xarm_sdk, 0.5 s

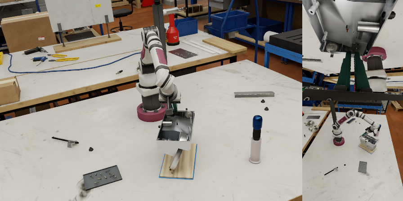R 350 -24 201, -50 32 -81, -54 -84 0, 7. Camera 1382 -471 818, -85 29 -45, 37 92 -10
arm.set_servo_cartesian([350.2, -24.3, 201.5, 179.8, 36.1, -32.7])
arm.set_gripper_position(70)

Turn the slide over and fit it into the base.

arm.set_servo_cartesian([353.0, -24.5, 181.3, 180.2, 35.8, -32.9])
arm.set_gripper_position(0)
